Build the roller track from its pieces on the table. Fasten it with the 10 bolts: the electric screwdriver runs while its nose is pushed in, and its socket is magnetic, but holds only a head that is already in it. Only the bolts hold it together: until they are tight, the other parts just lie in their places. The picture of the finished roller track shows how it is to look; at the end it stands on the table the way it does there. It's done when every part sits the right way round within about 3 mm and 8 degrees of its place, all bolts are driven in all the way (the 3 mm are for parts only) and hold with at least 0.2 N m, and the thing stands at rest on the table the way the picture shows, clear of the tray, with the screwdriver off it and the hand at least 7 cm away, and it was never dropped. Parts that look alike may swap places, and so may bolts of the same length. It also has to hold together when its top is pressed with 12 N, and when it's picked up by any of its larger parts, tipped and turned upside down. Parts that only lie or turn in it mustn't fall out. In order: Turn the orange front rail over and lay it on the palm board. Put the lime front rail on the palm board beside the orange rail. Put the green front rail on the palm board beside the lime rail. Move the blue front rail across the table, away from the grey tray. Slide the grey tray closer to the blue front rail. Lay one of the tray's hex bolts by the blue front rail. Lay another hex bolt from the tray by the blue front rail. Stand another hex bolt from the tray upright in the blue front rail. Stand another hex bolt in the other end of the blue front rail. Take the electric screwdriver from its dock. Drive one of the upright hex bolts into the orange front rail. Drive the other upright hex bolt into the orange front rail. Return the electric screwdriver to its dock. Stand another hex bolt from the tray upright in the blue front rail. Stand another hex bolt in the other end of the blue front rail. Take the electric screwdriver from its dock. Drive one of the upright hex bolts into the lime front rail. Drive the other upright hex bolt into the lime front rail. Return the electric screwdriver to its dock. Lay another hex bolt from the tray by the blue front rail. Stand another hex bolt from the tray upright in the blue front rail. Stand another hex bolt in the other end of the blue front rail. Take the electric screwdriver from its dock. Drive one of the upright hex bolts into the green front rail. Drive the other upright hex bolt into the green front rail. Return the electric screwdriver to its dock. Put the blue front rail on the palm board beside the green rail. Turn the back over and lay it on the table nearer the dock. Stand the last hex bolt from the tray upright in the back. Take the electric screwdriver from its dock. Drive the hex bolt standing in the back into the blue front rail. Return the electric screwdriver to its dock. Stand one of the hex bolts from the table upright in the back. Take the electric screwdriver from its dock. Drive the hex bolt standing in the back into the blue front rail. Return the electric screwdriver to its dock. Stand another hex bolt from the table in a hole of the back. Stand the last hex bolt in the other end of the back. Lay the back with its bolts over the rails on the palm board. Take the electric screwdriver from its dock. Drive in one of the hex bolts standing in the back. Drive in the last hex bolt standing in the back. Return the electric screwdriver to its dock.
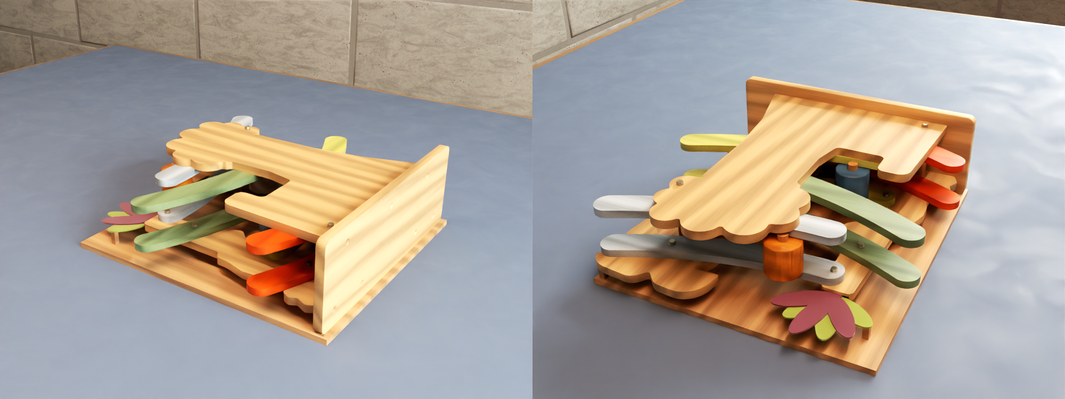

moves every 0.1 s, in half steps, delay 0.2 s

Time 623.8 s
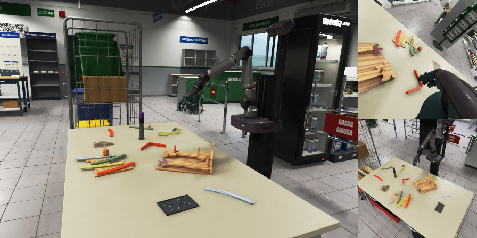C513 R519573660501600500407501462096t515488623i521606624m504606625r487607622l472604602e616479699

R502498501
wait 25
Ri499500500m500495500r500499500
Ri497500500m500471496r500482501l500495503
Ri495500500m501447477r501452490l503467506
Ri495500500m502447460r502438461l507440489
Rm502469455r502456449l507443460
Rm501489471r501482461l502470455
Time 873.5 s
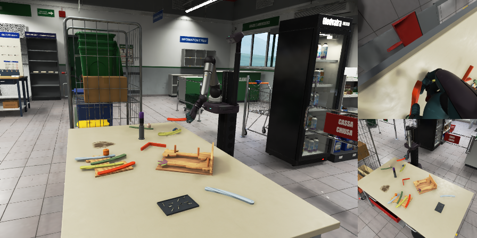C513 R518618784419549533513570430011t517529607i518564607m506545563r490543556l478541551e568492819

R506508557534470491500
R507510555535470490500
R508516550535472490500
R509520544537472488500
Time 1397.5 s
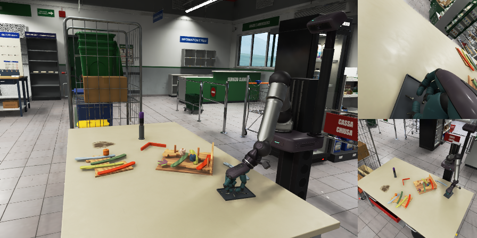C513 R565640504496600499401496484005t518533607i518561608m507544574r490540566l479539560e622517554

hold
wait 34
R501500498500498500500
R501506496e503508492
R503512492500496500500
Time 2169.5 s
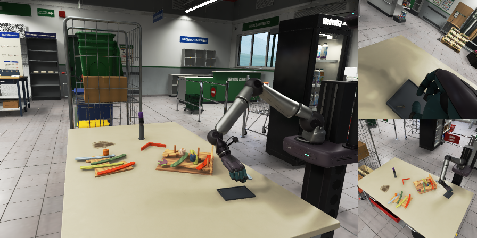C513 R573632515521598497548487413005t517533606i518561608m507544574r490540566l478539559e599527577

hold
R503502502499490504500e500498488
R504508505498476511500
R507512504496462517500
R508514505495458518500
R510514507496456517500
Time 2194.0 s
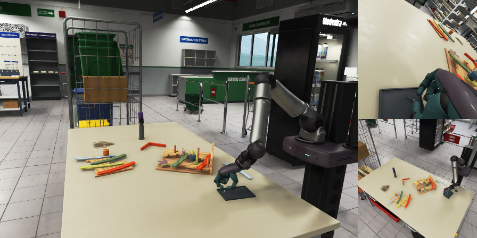C513 R556640511497600501406497533004t517533607i518561608m507544574r490540566l478539559e605519554

R498518499500490500500
R502514501
R507508500
R512504500
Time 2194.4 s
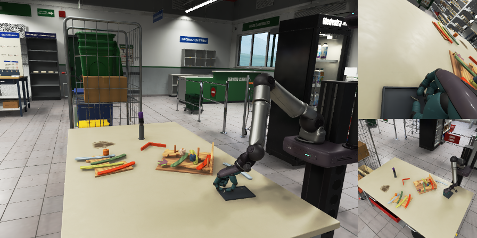C513 R556643511497600501404497528004t517533607i518561608m507544574r490540566l478539559e603520554

R516502498
R518502498
R517498497t500499500
R513494499
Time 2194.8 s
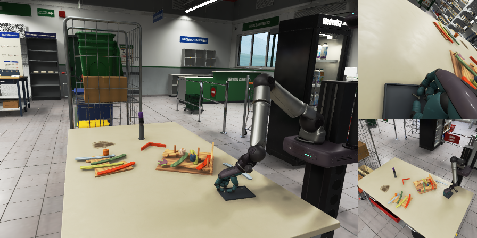C513 R558643510497600500404497528003t517534606i518561608m507544574r490540566l478539559e604520553

R506488499500504500500
R500484500500510500500
R499484502500520500500
R501488503500530500500
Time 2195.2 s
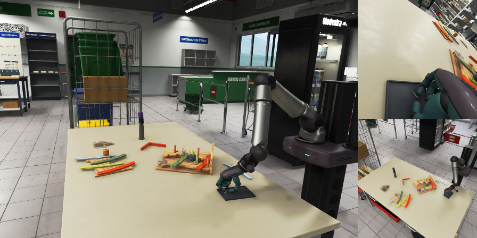C513 R559642510497600500405497530004t517533606i518561608m507544574r490540566l478539559e604519553

R501490503500538500500
R502492504500542500500
R503492502500540500500
R503494502500532500500
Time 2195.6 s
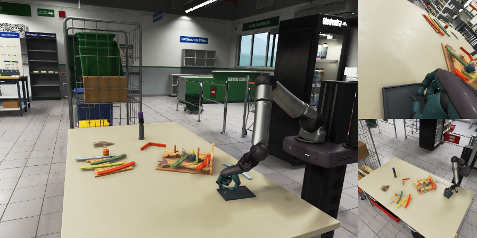C513 R559640510497600501413497548005t517533606i518561608m507544574r490540566l478539559e604520551

R502496501500520500500
hold
hold
hold
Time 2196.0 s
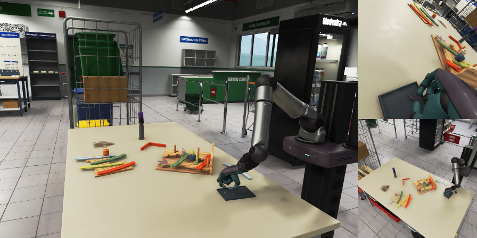C513 R559639510498600501421497561005t517533606i518561608m507544574r490540566l478539559e604521549

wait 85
R499500502
R497504501
R496508499500502500500
R494514498
R494516498
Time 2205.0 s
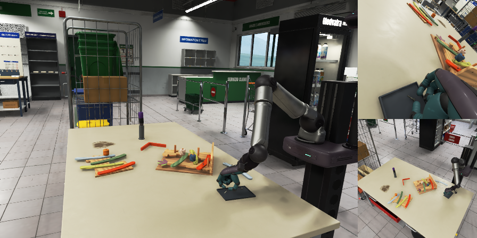C513 R558640510498600501421497561005t517533606i518561608m507544574r490540566l478539559e603522548

R496518499
R497514501
R500510500
R502506501
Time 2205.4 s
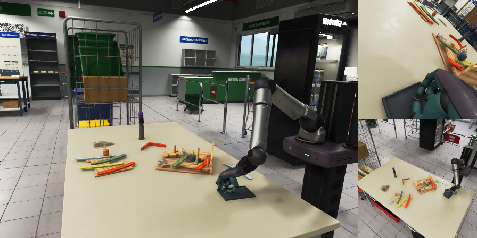C513 R557643509498600502421497561004t517533606i518561608m507544574r490540566l478539559e602525547

hold
Ri500501501
Rt501501500i500499500
Rt501503499i501497499m500500499r500500498l500500499
Rt501506498i501495498m500500497r500500497l501500497
Ri501495498
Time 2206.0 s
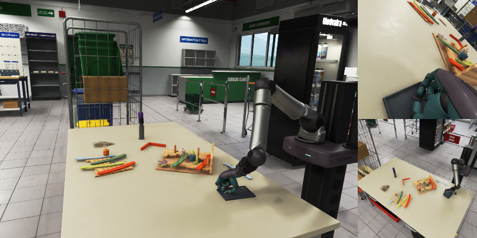C513 R557643509497600501421497562003t517534605i518560607m507544574r490540566l478539559e602525547

Rm500500497r500500497
Rt500502500i500498500m500500497r500500497l500500498
Rt500502500i500498500m500500497l500500498
Rt500502500m500500497r500500497l500500498
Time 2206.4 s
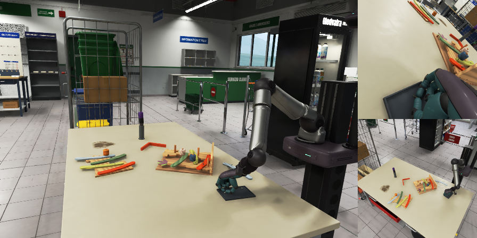C513 R557644509497600502421497561000t518539604i519555605m507544570r490540562l479539556e602525547

R501500503i500498500m500500497l500501498
R502498501t500503500i500497500m500500497r500501497l500501498
R502494501m500500497l500501498
R502490501t500503499r500501498l500501498
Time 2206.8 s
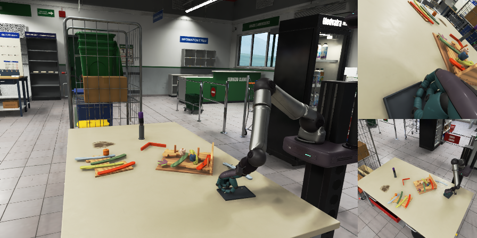C513 R557644509497600502421497561000t518540604i519554605m507544566r490541559l479540553e602525547

R501486503t500503499i501496499m500501498r500501498
R501480503t500504498i501495498l500501499
R502478501r500501499
R502478501t500505498r500501499
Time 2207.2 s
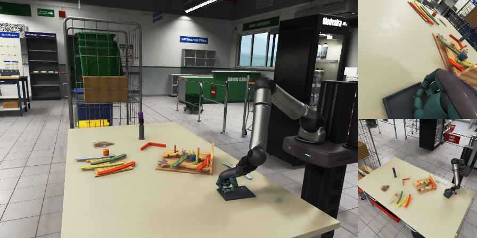C513 R557642509498600502421497561000t518541605i519554607m507545563r490542556l478541551e603524547

R502482501
hold
R501494503
Ri501495497
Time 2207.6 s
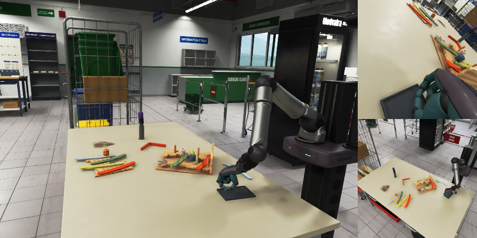C513 R557639509498600502421497561000t518541605i519554607m507545563r490543556l478542551e604522548

hold
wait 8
Rt501504498
hold
R502496501502498501500t501503498
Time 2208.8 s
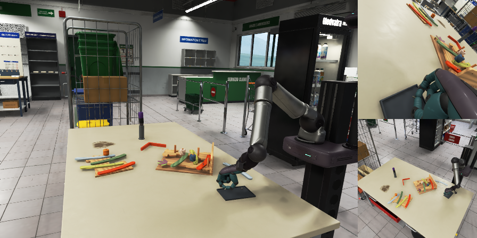C513 R557639509498600502421497561000t518541605i519554607m507545563r490543556l478542551e604522548

R503494502502494501500t500503499i500496498
R505490503504486505500t500502499
R508488505504478508500
R509484508508470510500i501497498r499500501
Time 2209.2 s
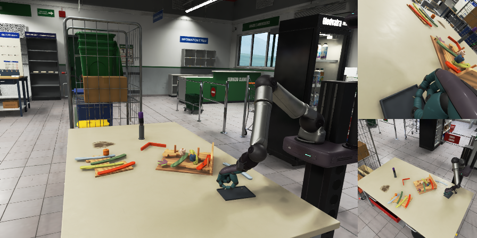C513 R558638509497600502420496560000t518541605i519554607m507545563r490543556l478542551e604521548

R510482511510464511500m500500501l500500501e514478507
R507480514512460515500
R507482514512458515500r500500501
R506480513512458515500t500502499l501499501
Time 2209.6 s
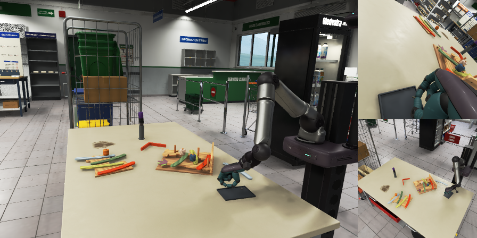C513 R558636511491599506411489544000t518541605i519553607m507545563r490543557l478542551e607517549

R506482516512458515500m500500501
R507482519512458515500
R510484521513458513500
R511484519513458513500
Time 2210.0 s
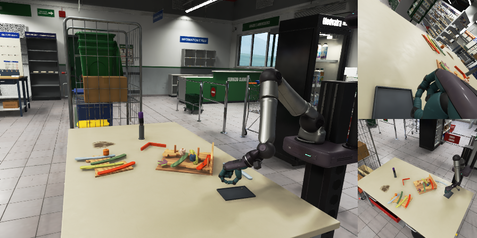C513 R559632513480597510404478519000t518541605i519553607m507545564r490542557l479541552e610512550

R511484519513458513500
R510486521512458515500
R510488521512458515500
R512490522513460513500
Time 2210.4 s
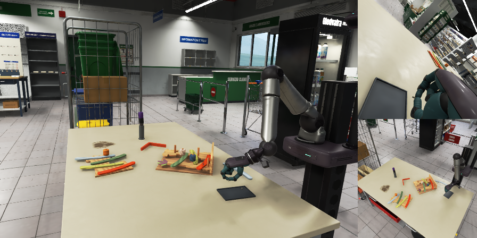C513 R560630516469595511405470493000t518541605i519553607m507545565r490542558l479541552e612509553

R512490522513460513500e500496533
R515490522513462513500
R515492522513462513500
R515492522511462512500
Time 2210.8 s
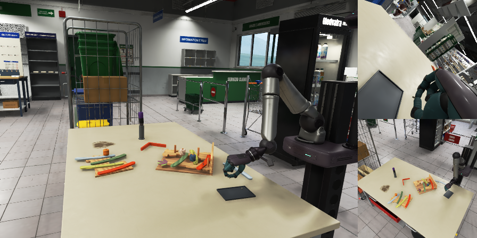C513 R561628520459591510412464468000t518541605i519553607m507545565r490542558l479541552e613508558

R515492522511462512500
R516492523511464512500
R517492521512464510500
R517492521512464510500
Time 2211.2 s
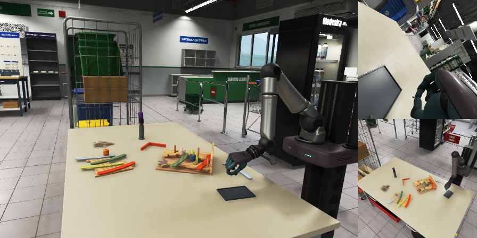C513 R563626523451587506425461446000t518541605i519553607m507545565r490542558l479541552e613507564

R517494521512464510500
R519496522511462512500
R522496521513462513500
R523496523514462512500t501502500
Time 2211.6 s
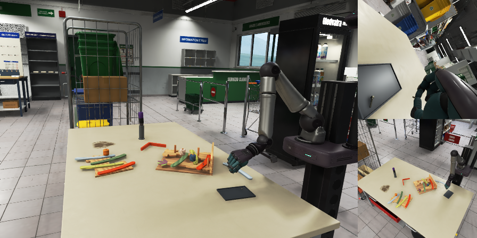C513 R566625526445584502439462431000t518541605i519553607m507545565r490542558l479541552e614506568

R525496521514460512500
R526498522514460512500e508496539
R526500522514460512500
R528502523514460512500
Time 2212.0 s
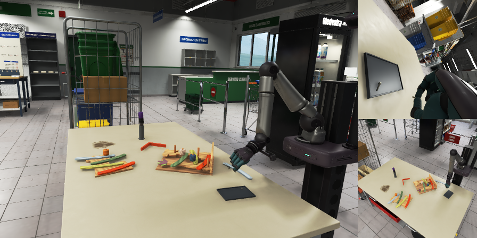C513 R570624530439579495462465414000t518541606i519553607m507545565r490542558l479541552e615505574

R528502523514458512500
R530506524517458511500
R532508524517458511500
R536512526517458511500
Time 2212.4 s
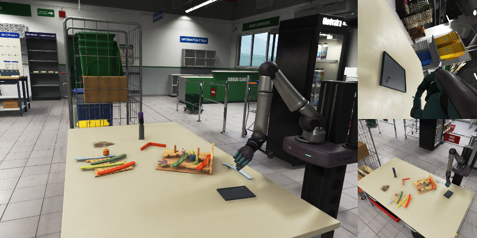C513 R574625533436575486487471405000t518541606i519553607m507545565r490542558l479541552e617505579

R536512526515458510500
R536512526515458510500
R537510524515458510500
R538512523515458510500
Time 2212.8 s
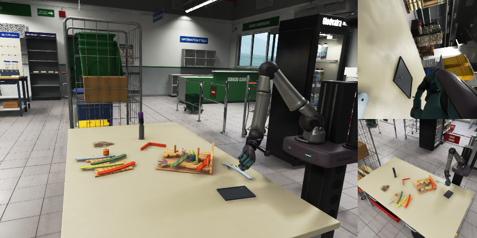C513 R580627537435573477512481403000t518541606i519553607m507545565r490542558l479541552e617505582

R539514521516458508500
R538520523514458507500
R535524523514460507500
R533526522513464506500
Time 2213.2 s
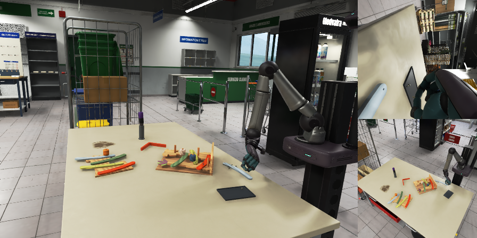C513 R585628540437572469534490407000t518541606i519553607m507545565r490542558l479541552e617505582

R531528518513470506500
R524530514508476505500
R518528509505486503500
R511524505502492501500
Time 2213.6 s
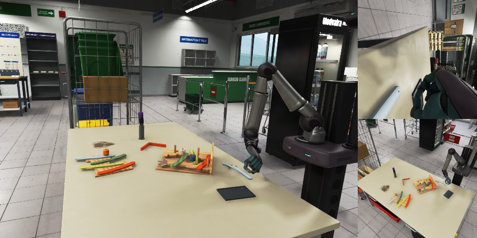C513 R591633543442572462554499416000t518541606i519553607m507545565r490542558l479541552e615507581

R505516503
hold
hold
R502500501
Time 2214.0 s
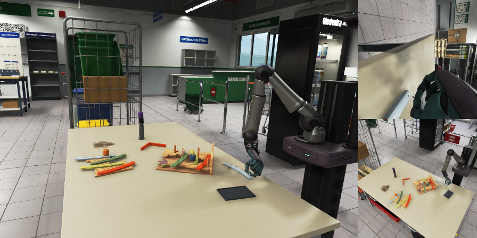C513 R593638544444572459560502420000t518541606i519553607m507545565r490542558l479541552e612510582

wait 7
R502498501499500502500
R502498501497500505500
R503498502493500510500
R503500502490500515500
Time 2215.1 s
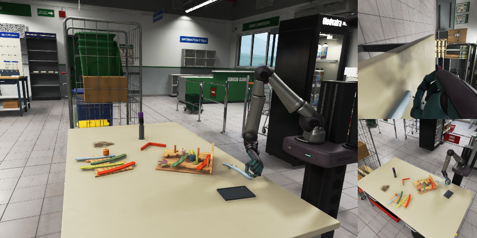C513 R593638544444572459560502420000t518541606i519553607m507545565r490542558l479541552e612511583

R505500503485500519500
R505502503484500521500
R504502505483500522500
R504502505484500521500
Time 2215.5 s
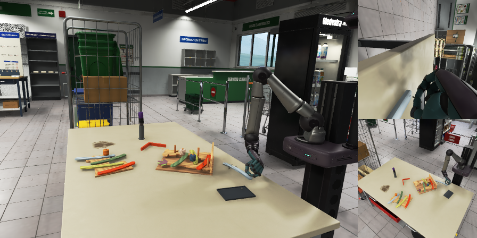C513 R593638545439566456560502420000t518541606i519553607m507545565r490542558l479541552e611513586

R505500503485498519500
R504500501489498517500
R504500501491500513500
hold
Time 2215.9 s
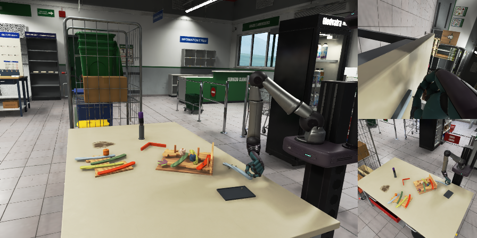C513 R594638545431552449560502420000t518541606i519553607m507545565r490542558l479541552e608520595

hold
hold
hold
hold
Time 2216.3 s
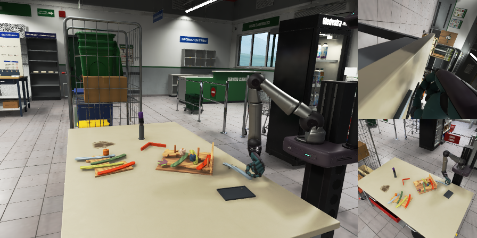C513 R594637545429547448560502420000t518541606i519553607m507545565r490542558l479541552e608522597

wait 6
R502500501500498500500t499501500
R502502501
R502504501
R502504501
hold
R500502500
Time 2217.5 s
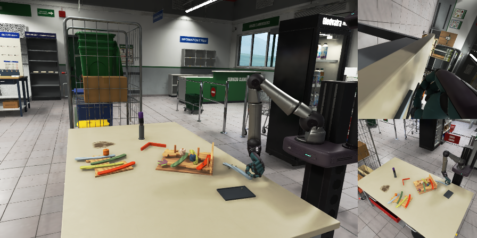C513 R594638545429547448560502420000t518541606i519553607m507545565r490542558l479541552e608522597

R501502498
R499502497
hold
R501498496
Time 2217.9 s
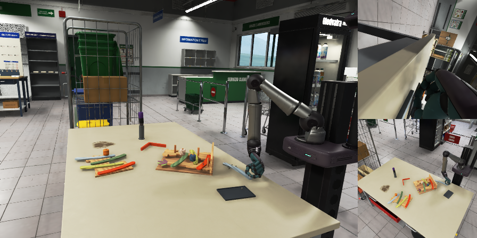C513 R593639545429547447561502420000t518541606i519553607m507545565r490542558l479541552e607523597

Rt501501500
R502498497499500502500
Rt501502499
R502500501
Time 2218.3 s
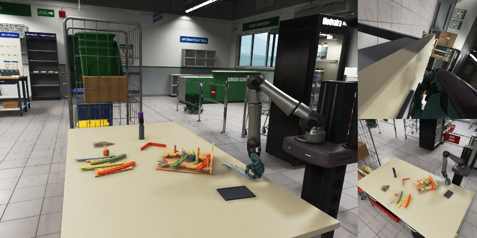C513 R593638544429547447561502420000t518541606i519553607m507545565r490542558l479541552e607523597

R502500501499500502500
hold
hold
hold
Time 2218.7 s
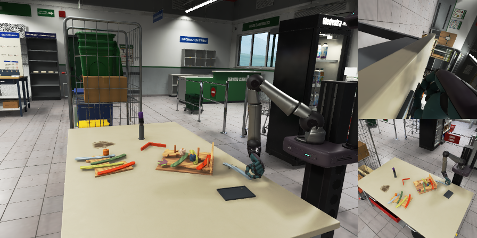C513 R593639544429546447561502420000t518541606i519553607m507545565r490542558l479541552e607523597

hold
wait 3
R501500498498500499500
hold
hold
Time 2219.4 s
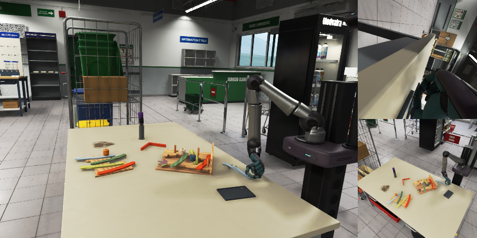C513 R593639544429546447561502420000t518541606i519553607m507545565r490542558l479541552e607523597

hold
hold
hold
hold
hold
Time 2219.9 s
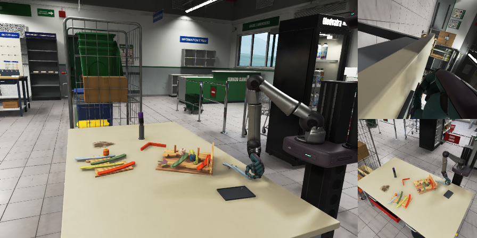C513 R593639544429546447561501420000t518541606i519553607m507545565r490542558l479541552e607524597

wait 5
R503498499
R502496501
R503494502
R502492504503502499500
R505492503
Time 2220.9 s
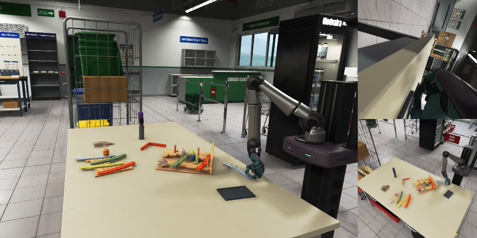C513 R593638544429546447561501420000t518541606i519553607m507545565r490542558l479541552e607524597

R503494502
hold
hold
hold
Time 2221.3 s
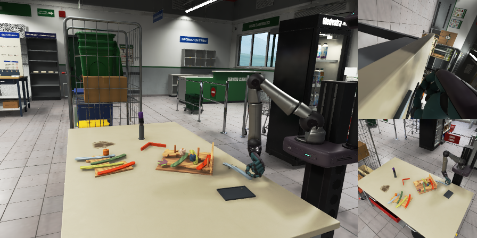C513 R594637545429547448560502420000t518541606i519553607m507545565r490542558l479541552e608522597

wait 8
R502500501
R503504502500498500500
R503506502
hold
R501502498
R501502498
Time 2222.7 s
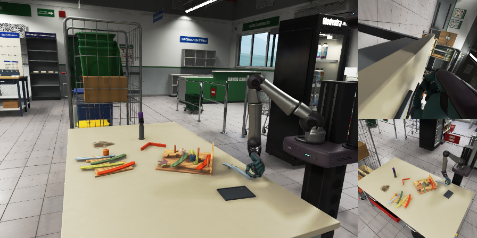C513 R594638545429547447561502420000t518541606i519553607m507545565r490542558l479541552e607523597

hold
R500502500
hold
R501502498
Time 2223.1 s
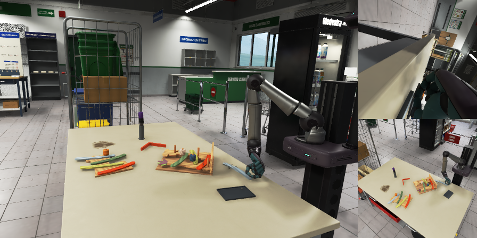C513 R594639545429547447561502420000t518541606i519553607m507545565r490542558l479541552e607523597

hold
R503500499499500502500
R502500501498500503500
hold
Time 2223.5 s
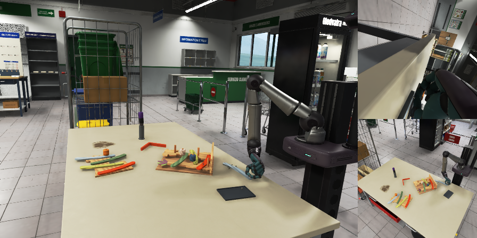C513 R594639545429547447561502420000t518541606i519553607m507545565r490542558l479541552e607523597

hold
hold
hold
hold
